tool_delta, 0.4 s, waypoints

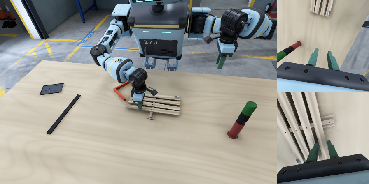R -38 716 612, 0 100 0, -22 0 -98, 30. L 354 485 649, 0 100 -1, 20 1 98, 30. Base. Camera 767, -5 70 71, 100 7 0

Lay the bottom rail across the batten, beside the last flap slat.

R434502455500500500504 L500500500500500500500 B500500500
